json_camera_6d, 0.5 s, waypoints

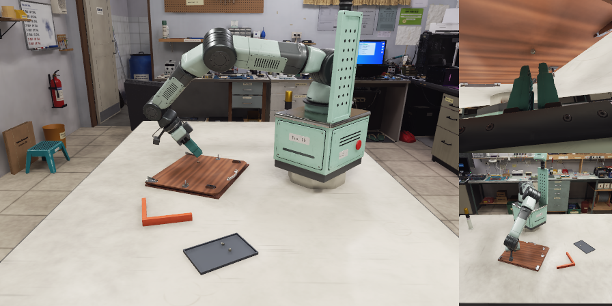R -120 -3 1309, 62 70 35, -17 -32 93, 12. Camera 487, 1 -94 -33
{"arm": {"position": [-0.120, -0.003, 1.309], "rotation": [-0.766, 0.638, 0.079, -0.169, -0.318, 0.933], "gripper": 0.012}}

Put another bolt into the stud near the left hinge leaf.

{"arm": {"position": [-0.122, 0.014, 1.315], "rotation": [-0.586, 0.793, 0.164, -0.175, -0.322, 0.930], "gripper": 0.012}}
